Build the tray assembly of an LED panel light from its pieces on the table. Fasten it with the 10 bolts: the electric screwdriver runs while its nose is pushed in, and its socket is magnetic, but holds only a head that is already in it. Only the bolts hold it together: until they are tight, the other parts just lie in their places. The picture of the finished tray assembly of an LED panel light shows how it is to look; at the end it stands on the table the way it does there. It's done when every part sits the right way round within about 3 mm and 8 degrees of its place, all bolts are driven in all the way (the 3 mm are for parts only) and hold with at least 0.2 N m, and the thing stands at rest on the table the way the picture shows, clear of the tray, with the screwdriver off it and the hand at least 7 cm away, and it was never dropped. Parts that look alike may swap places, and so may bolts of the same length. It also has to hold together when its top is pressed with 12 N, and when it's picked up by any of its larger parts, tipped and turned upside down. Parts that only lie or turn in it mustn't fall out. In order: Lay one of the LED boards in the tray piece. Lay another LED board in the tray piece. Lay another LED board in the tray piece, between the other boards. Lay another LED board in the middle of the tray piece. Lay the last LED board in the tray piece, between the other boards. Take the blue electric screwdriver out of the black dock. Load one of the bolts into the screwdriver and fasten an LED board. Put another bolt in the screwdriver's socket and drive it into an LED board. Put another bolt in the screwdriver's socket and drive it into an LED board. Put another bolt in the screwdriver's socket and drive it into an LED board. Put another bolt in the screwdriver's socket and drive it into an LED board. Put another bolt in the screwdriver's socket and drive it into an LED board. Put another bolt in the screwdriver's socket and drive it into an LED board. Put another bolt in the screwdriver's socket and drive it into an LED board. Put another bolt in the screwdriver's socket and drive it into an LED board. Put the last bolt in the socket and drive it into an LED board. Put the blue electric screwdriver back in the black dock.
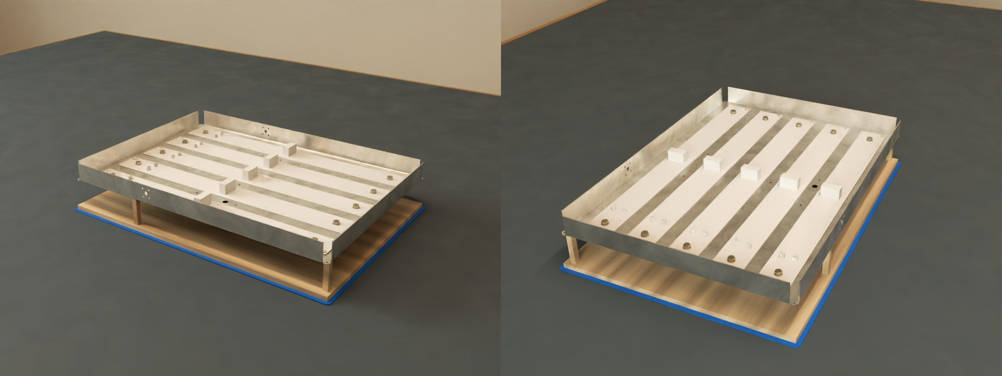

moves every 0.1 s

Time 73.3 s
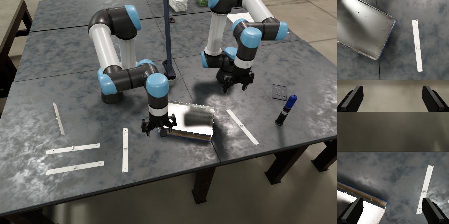C548 R495693397499600501403500476085 L584679449499600500597501524086

hold
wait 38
R498502501500498500460 L501502501500502500460
R495505504500495501460 L503507502501505499460
R491508507500490503460 L506513502501510498460
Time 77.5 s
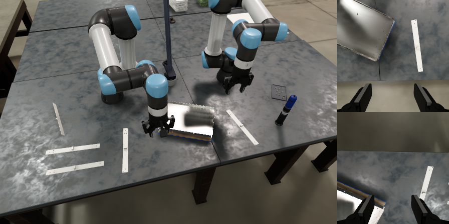C548 R494694398499600501404499472044 L585680449500600500598500521050

R486512511500484504477 L508519503502515497471
R482517514500479505500 L511524505503519496500
R478520516500476506500 L513528507503523495500
R477521517501475507500 L513529508504524495500
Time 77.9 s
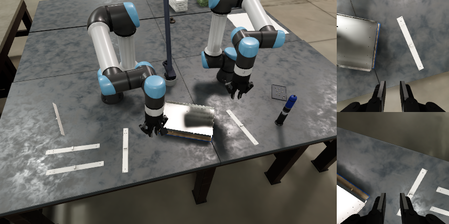C548 R486701403492600500417493445022 L589690451506600503600494492022

R476521518502475507500 L514530508505525495500
R476521519503474507500 L514532508505525495500
R477520518503474507500 L513531508506525495500
R476521518504475507500 L513530508507525495500
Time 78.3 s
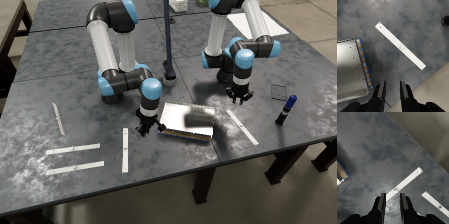C548 R476710411483598499445490417022 L595704455515599507589490455022

R475522518504475507500 L514530507507525496500
R475522517504475508500 L514529506507524497500
R476522518505474508500 L514530506508524497500
R478520516506477507500 L512527506507522497500
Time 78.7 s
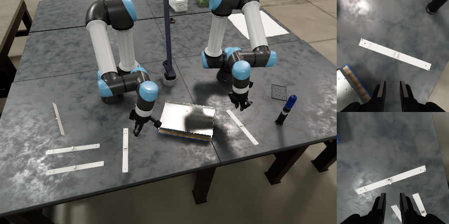C548 R467719418474597498477492403022 L601716457522597511569493428022

R480518514505480506500 L511524505507519497500
R484513511504485505500 L508518504505514498500
R489509509504489504500 L506514503504511498500
R492506506502492503500 L504509502503508499500
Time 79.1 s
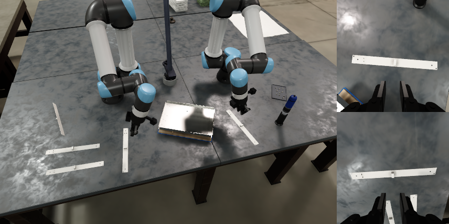C548 R458726424467594498506500400022 L605726459529595513546498411022

R494505504501495502500 L503507502502505499500
R497502502501497501500 L502504501501503499500
R499500501
L500500500
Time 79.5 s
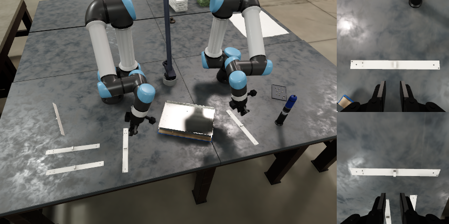C548 R457727426466594497512501401022 L606728460531594514541500409022

hold
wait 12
R500501500
R498506499 L501505500
R495512499 L503511501
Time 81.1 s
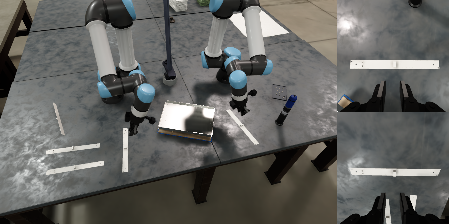C548 R456728425466594497512501401022 L606728460531594514541500409022

R492521498 L507521502
R490529496 L509529502
R488537495 L511536502
R486541495 L512540503
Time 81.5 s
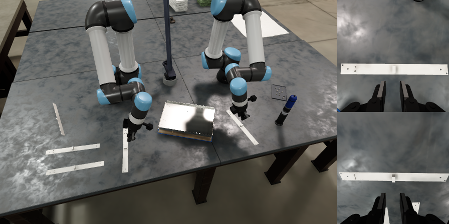C548 R452741424466594498512502401022 L610741461531594514541500409022

R487536496 L511536504
R489530498 L509530503
R492522498 L506521502
R495515499 L504515502
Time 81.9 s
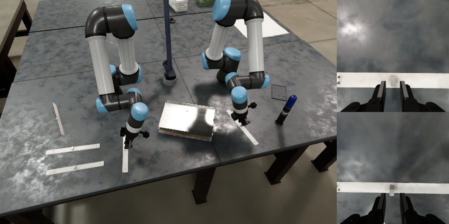C548 R447754423466594498512502401022 L614754462531594514541501409022

R497510500 L504510502
R497508500 L503507502
R498505500 L502505501
R498504500 L501504500
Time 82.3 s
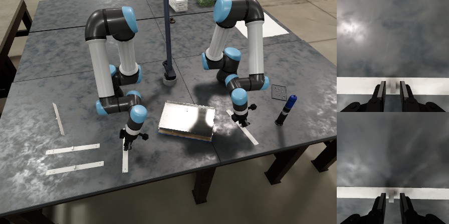C548 R446757422466594497512502401022 L615757462531594514541500409022

hold
hold
hold
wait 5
R500500500500500500478 L500500500500500500478
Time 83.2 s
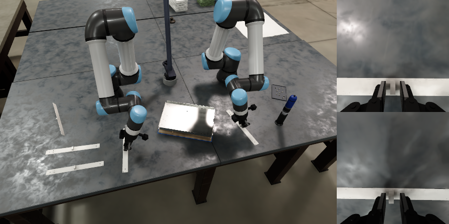C548 R446758422466594497512501401022 L616758462531594514541500409022

hold
hold
hold
R500497500 L500497500
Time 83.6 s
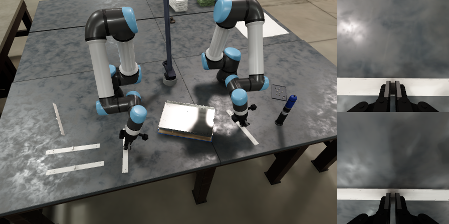C548 R446758422466594497512501401007 L616758462531594514541500409007

R500491500 L500490500
R501486499 L500484500
R501485499 L499485501
R500488500 L500489500
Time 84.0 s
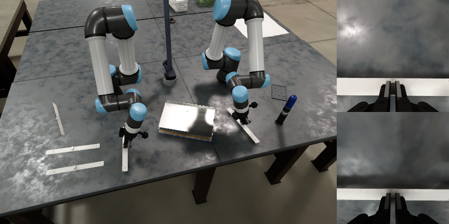C548 R446753422466594497512501401007 L615752462531594514541500409007

R500494500 L500495500
R500498500
hold
hold
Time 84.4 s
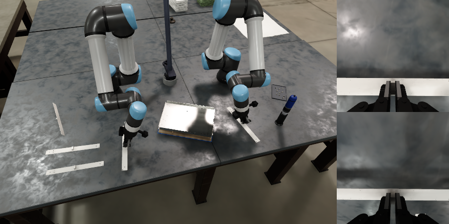C548 R446751422466594497512501401007 L615751462531594514541500409007

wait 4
L500499500
L501492500
L501483500500501501500
L497471500500503501500
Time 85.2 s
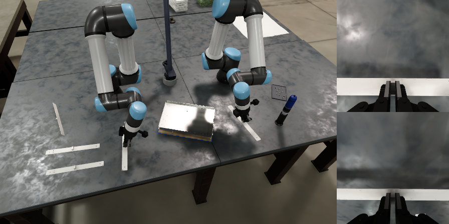C548 R446752422466594497512501401007 L616747462530594513540500409007

L492465501501506502500
L482468505501515504500
L472478509502522507500
L467487511502526507500
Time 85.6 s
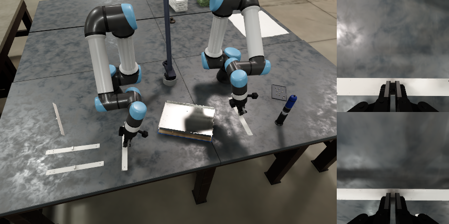C548 R446752422466594497512501401007 L606734465526596507515503401007

L466493512502527507500
L467496512501527506500
L466495512500527506500
L466496511500527506500
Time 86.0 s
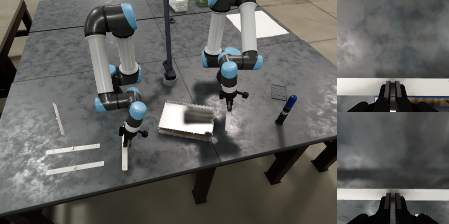C548 R446752422466594497512501401007 L591731471520598499473504404007

L467496511499527505500
L468496511498527504500
L468496512498528503500
L467497512498527503500
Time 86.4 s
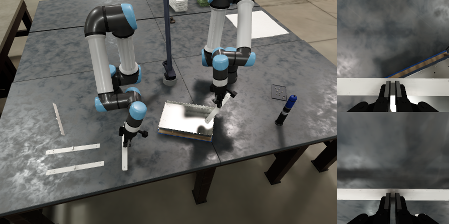C548 R446752422466594497512501401007 L579730475513599491440500420007

L466497513498527502500
L466497512497528501500
L467497511496528501500
L467496512496527501500
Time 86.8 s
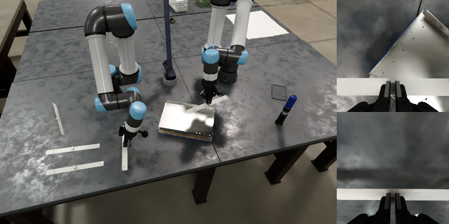C548 R446752422466594497512501401007 L562728481505598481410496456007

L468495511495527500500
L467496511494528499500
L467497511494526498500
L470497511495524498500
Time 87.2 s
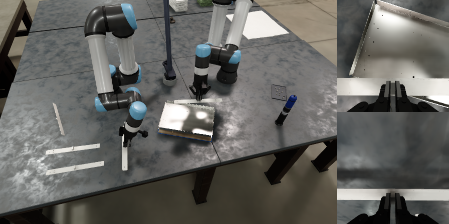C548 R446752422466594497512501401007 L548727486498596472400497495007

L475497509495521498500
L481498507496515499500
L486499505497511499500
L491499503498507499500
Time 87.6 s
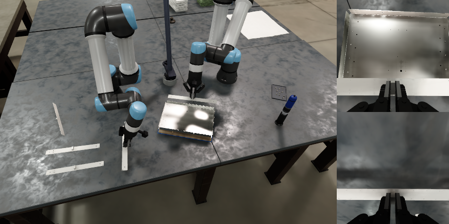C548 R446752422466594497512501401007 L540726489494594467401500517007

L494499502499505500500
L497500501
hold
hold
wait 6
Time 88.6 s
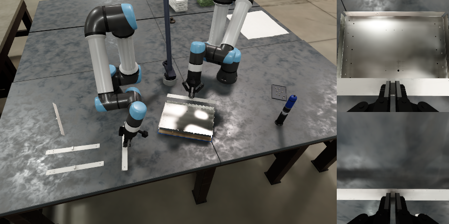C548 R446752422466594497512501401007 L539726490493594467402500520007

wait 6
L500505500
L499512501
L498522501
L498531500500500499500
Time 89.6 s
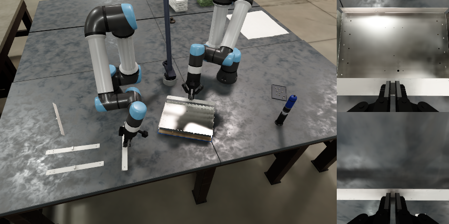C548 R446751422466594497512501401007 L539731490493594467402500520007

L499533500
L499529500
L499523500
L499517500
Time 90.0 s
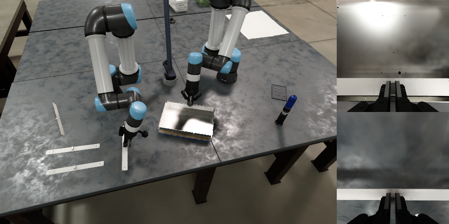C548 R446751422466594497512501401007 L538744490494594467402501520007

L500511501
L500507501
L500505500
L500503499
